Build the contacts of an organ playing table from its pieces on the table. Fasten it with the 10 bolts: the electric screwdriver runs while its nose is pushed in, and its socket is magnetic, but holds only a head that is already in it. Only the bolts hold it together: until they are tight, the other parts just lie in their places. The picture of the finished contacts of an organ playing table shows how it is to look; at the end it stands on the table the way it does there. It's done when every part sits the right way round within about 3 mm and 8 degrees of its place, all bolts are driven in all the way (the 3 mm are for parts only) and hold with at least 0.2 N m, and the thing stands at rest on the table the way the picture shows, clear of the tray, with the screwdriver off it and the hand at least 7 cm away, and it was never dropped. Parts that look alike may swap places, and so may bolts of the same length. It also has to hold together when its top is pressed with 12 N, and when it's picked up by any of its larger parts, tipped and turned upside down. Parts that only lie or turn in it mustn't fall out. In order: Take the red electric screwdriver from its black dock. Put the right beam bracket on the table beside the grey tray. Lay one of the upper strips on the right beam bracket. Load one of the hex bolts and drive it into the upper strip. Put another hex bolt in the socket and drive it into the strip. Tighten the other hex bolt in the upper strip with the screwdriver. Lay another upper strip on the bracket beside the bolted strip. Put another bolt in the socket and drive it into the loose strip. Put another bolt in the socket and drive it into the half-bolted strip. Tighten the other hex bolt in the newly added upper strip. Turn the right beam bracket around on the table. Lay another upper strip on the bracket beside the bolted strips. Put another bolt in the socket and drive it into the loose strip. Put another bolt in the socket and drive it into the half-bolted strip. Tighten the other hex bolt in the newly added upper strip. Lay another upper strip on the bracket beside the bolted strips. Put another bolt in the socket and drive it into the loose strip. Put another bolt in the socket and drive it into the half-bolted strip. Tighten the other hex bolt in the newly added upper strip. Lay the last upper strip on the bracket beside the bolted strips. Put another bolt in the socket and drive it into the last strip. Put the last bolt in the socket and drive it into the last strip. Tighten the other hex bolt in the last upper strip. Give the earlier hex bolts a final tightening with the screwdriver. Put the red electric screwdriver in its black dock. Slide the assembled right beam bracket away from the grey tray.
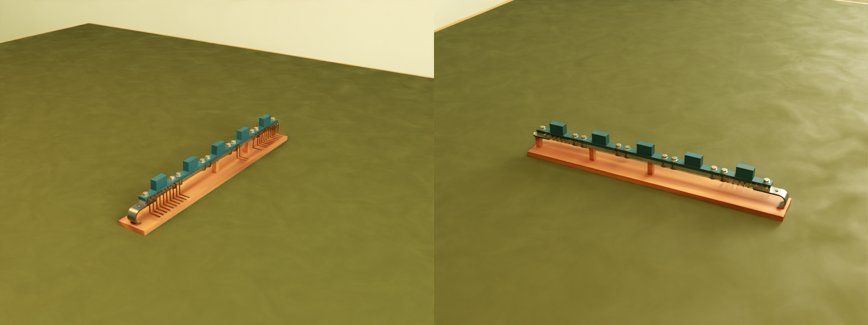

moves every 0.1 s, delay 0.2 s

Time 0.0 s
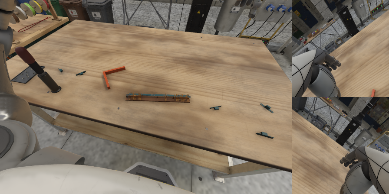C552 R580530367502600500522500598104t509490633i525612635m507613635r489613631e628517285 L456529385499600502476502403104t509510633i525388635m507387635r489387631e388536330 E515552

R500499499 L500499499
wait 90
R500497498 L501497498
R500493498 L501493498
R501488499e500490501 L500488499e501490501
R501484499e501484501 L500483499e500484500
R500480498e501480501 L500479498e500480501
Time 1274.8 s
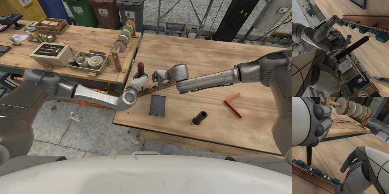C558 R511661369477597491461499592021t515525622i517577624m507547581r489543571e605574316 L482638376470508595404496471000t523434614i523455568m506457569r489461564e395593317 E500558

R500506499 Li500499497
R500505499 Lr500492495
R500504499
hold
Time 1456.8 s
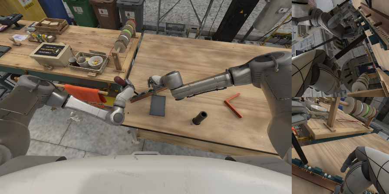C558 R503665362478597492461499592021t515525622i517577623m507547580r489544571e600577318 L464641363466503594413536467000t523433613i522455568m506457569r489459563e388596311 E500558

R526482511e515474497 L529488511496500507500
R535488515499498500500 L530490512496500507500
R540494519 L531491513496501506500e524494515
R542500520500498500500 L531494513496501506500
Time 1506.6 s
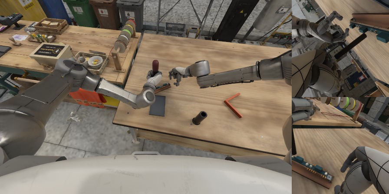C558 R541666379478597490456499590021t515525622i517577623m507547580r489544571e614566311 L501639381465504594406495465000t523433613i522455568m506457569r489459563e419591326 E500558

L500501499
L499500499
hold
hold
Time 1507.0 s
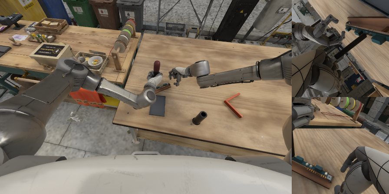C558 R541666379478597490456499590021t515525622i517577623m507547580r489544571e614566311 L502641381465505593407491465000t523433613i522455568m506457569r489459563e420590327 E500558

hold
Lr500494496
hold
hold
hold
hold
hold
Lm500495497
hold
hold
hold
hold
Lr499494496
Li500498497
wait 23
Li500497496
hold
hold
hold
hold
hold
hold
hold
hold
hold
hold
Lr499493497
hold
hold
hold
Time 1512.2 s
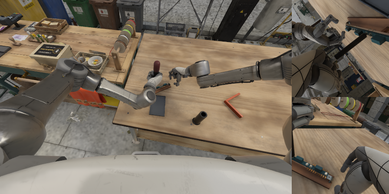C558 R541666379478597490456499590021t515525622i517577623m507547580r489544571e614566311 L501641380465506593407491465000t523433613i522455568m506457569r489459563e420590327 E500558

hold
Lm500495496r499494496
hold
hold
hold
hold
Lr500494496
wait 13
Lm499495497r499494496
hold
hold
hold
hold
L499499498500499500500
hold
L500500499m500495496
hold
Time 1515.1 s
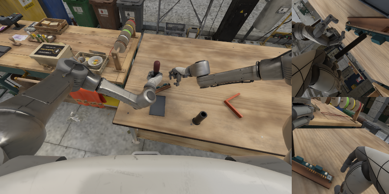C558 R541666379478597490456499590021t515525622i517577623m507547580r489544571e614566311 L501641380464505593407491465000t523433613i522455568m505457569r489459563e421591327 E500558

hold
Lm501495497
hold
hold
hold
hold
hold
hold
Li501498497m499495497
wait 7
Li500497496m500495496
hold
hold
hold
hold
hold
hold
Li500497496
hold
hold
hold
hold
hold
hold
Lm500495497
hold
hold
hold
hold
hold
Li499498497
hold
hold
hold
hold
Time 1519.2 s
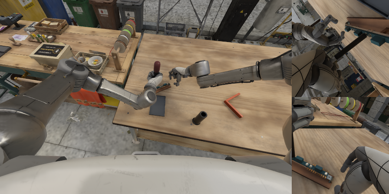C558 R541666379478597490456499590021t515525622i517577623m507547580r489544571e614566311 L502641380464505593407491464000t523433613i522455568m506457569r489459563e421591326 E500558

Li500497496
hold
Lr500493497
Li501497496
hold
hold
hold
Lr499494496
hold
hold
hold
hold
hold
hold
hold
Lm501495496
hold
hold
hold
hold
Lm499495497
Li500498497
hold
Lr499494496
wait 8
Lm500495496
hold
hold
hold
hold
hold
Li499498496
L499499499
L499500499
hold
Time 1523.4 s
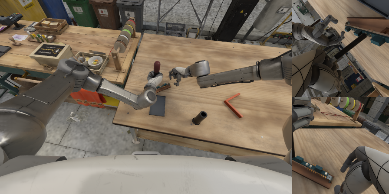C558 R541666379478597490456499590021t515525622i517577623m507547580r489544571e614566311 L502641380464505593407491464000t523433613i522455568m506457569r489460563e421591326 E500558

L499500498
L499501499i500497497m500495497
L499501499
hold
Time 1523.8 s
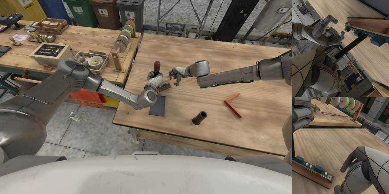C558 R541666379478597490456499590021t515525622i517577623m507547580r489544571e614566311 L502642380464505593407491464000t523433613i522455568m506457569r489460563e421591326 E500558

L499501498i501497496
hold
hold
L500501499
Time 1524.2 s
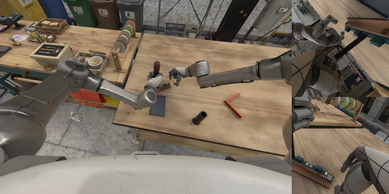C558 R541666379478597490456499590021t515525622i517577623m507547580r489544571e614566311 L502642380464506593407491465000t523433613i522455568m506457569r489460563e421591326 E500558

hold
hold
hold
L499501499
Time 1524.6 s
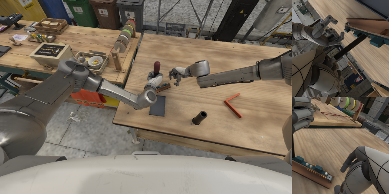C558 R541666380478597490456499590021t515525622i517577623m507547580r489544571e614566311 L502642380464506593407491465000t523433613i522455568m506457569r489460563e421592326 E500558

hold
hold
hold
hold
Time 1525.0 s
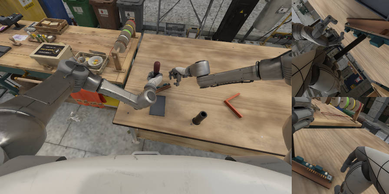C558 R541666380478597490456499590021t515525622i517577623m507547580r489544571e614566311 L502642381464506593407491465000t523433613i522455568m506457569r489460563e421592326 E500558

hold
L500501499
hold
hold
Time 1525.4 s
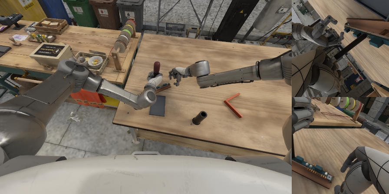C558 R541666380478597490456499590021t515525622i517577623m507547580r489544571e614566311 L502642381464506593407491465000t523433613i522455568m506457569r489460563e421592326 E500558

hold
hold
hold
hold
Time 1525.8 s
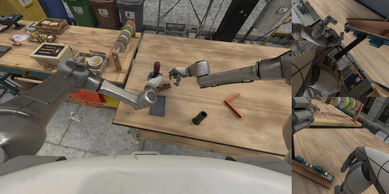C558 R541666380478597490456499590021t515525622i517577623m507547580r489544571e614566311 L502643381464506593407491465000t523433613i522455568m506457569r489460563e421592326 E500558

hold
Lr500493496
hold
hold
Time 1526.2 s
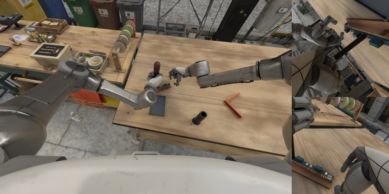C558 R541666380478597490456499590021t515525622i517577623m507547580r489544571e614566311 L502643381464506593407491465000t523433613i522455568m506457569r489460563e421592326 E500558

hold
hold
hold
Li500497497
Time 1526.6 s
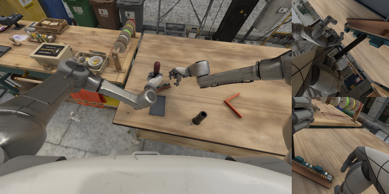C558 R541666380478597490456499590021t515525622i517577623m507547580r489544571e614566311 L502643381464506593407491465000t523433613i522455568m506457569r490459563e421592326 E500558

hold
Lr499494496
hold
hold
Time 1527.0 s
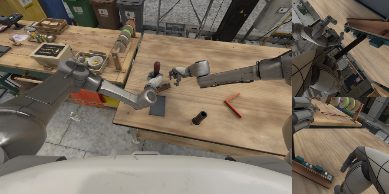C558 R541666380478597490456499590021t515525622i517577623m507547580r489544571e614566311 L502643381464506593407491465000t523433613i522455568m506457569r490459563e421592326 E500558

hold
hold
hold
hold
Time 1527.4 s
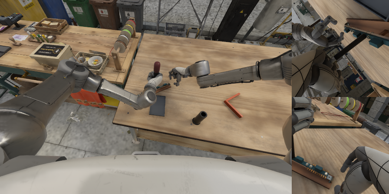C558 R541666380478597490456499590021t515525622i517577623m507547580r489544571e614566311 L502643381464506593407491465000t523433613i522455568m506457569r489459563e421592326 E500558

hold
hold
hold
hold
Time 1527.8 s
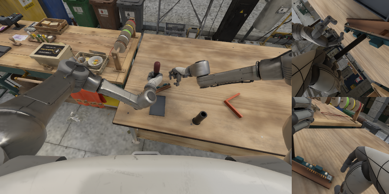C558 R541666380478597490456499590021t515525622i517577623m507547580r489544571e614566311 L502643381464506593407491465000t523433613i522455568m506457569r489459563e421592326 E500558

hold
hold
Lm500495496
hold
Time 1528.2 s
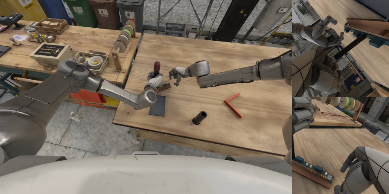C558 R541666380478597490456499590021t515525622i517577623m507547580r489544571e614566311 L502643381464506593407491465000t523433613i522455568m506457569r489459563e421592326 E500558

hold
hold
hold
hold
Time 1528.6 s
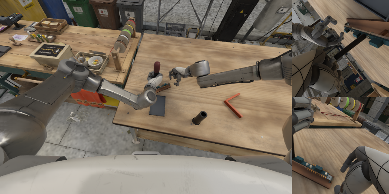C558 R541666380478597490456499590021t515525622i517577623m507547580r489544571e614566311 L502643381464506593407491465000t523433613i522455568m506457569r489459563e421592326 E500558

Li500496496
hold
hold
hold
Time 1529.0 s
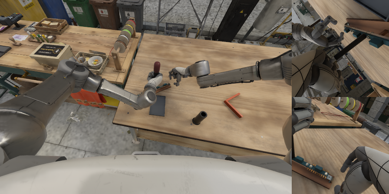C558 R541666380478597490456499590021t515525622i517577623m507547580r489544571e614566311 L502643381464506593407491465000t523433613i522455568m506457569r489459563e421592326 E500558

hold
hold
Li501497496
hold
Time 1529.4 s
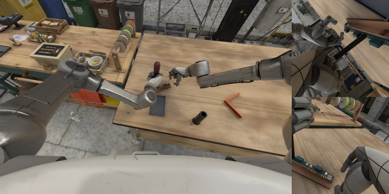C558 R541666380478597490456499590021t515525622i517577623m507547580r489544571e614566311 L502643381464506593407491465000t523433613i522455568m506457569r489459563e421592326 E500558

hold
L499501498
L499503499m500494497
L499504499
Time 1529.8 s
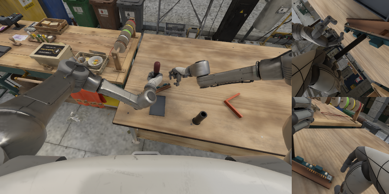C558 R541666380478597490456499590021t515525622i517577623m507547580r489544571e614566311 L502643381464506593407491465000t523433613i522455568m506457569r489460563e421592326 E500558

hold
hold
L500502499i500496497
hold
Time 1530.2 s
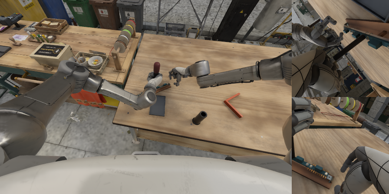C559 R542666382478597490455499589021t515525622i517577623m507547580r489544571e616565314 L503643382463507593407491463000t523433613i523455568m506457568r489460562e423592327 E500558

hold
hold
hold
Lr500494497
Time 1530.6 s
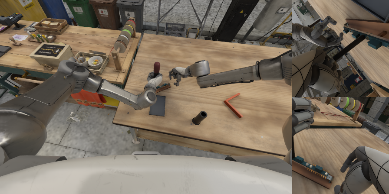C559 R542666382478597490455499589021t515525622i517577623m507547580r489544571e616565314 L503643382463507593407491464000t523433613i522455568m506457569r489459563e423592327 E500558

L499500499
hold
L499499499
L500498498
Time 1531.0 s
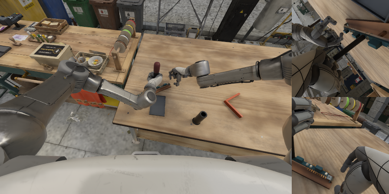C559 R542666382478597490455499589021t515525622i517577623m507547580r489544571e616565314 L503643383463507593407491464000t523433613i522455568m506456569r490459563e422592327 E500558

L500498499e504498502
Lm500495496r499494496
hold
L499499498
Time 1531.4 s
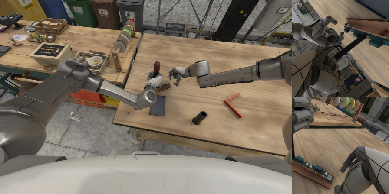C558 R541666380478597490456499590021t515525622i517577623m507547580r489544571e614566311 L502642381464506593407491465000t523433613i522455568m506456569r490459563e421591327 E500558

hold
hold
hold
hold
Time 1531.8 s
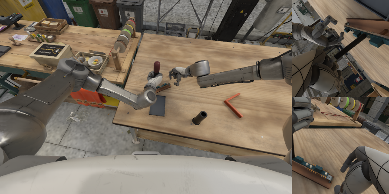C558 R541666380478597490456499590021t515525622i517577623m507547580r489544571e614565311 L502642380464506593407491465000t523433613i522455568m506457569r489459563e421591327 E500558

hold
Li500497496
hold
hold
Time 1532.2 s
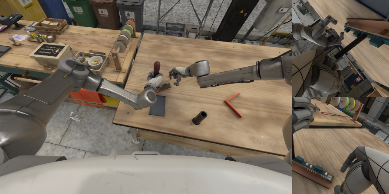C558 R541666379478597490456499590021t515525622i517577623m507547580r489544571e614565311 L502642380464506593407491465000t523433613i522455568m506457569r489459563e421591327 E500558

hold
hold
hold
hold
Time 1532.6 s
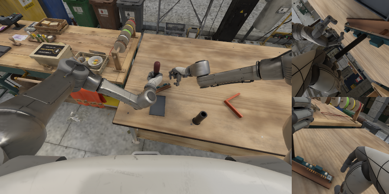C558 R541666379478597490456499590021t515525622i517577623m507547580r489544571e614565311 L502642380464506593407491465000t523433613i522455568m506457569r489459563e421591327 E500558

hold
hold
hold
hold
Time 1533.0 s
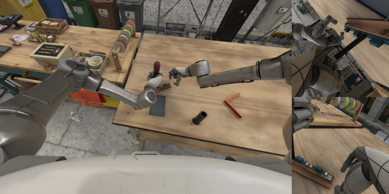C558 R541666379478597490456499590021t515525622i517577623m507547580r489544571e614565311 L502642380464506593407491465000t523433613i522455568m506457569r489459563e421591327 E500558

hold
hold
hold
hold
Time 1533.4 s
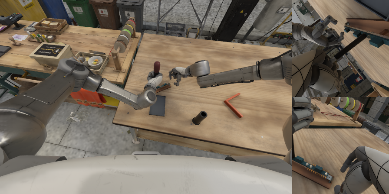C558 R541666379478597490456499590021t515525622i517577623m507547580r489544571e614565311 L502642380464506593407491465000t523433613i522455568m506457569r489459563e421591327 E500558

Li501497496
hold
hold
hold
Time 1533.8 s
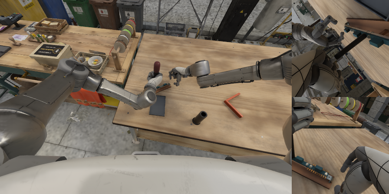C558 R541666379478597490456499590021t515525622i517577623m507547580r489544571e614565311 L502642380464506593407491465000t523433613i522455568m506457569r489459563e421591327 E500558

hold
hold
Li500497496
hold
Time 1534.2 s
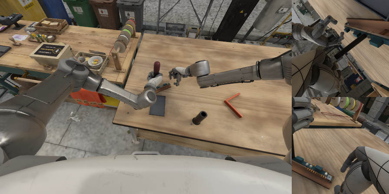C558 R541666379478597490456499590021t515525622i517577623m507547580r489544571e614565311 L502642380464506593407491465000t523433613i523455568m506457569r489460563e421591327 E500558

hold
hold
hold
hold
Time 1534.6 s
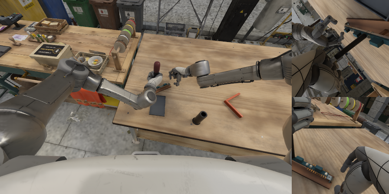C558 R541666379478597490456499590021t515525622i517577623m507547580r489544571e614565311 L502642380464506593407491465000t523433613i522455568m506457569r489460563e421591327 E500558

hold
hold
hold
hold
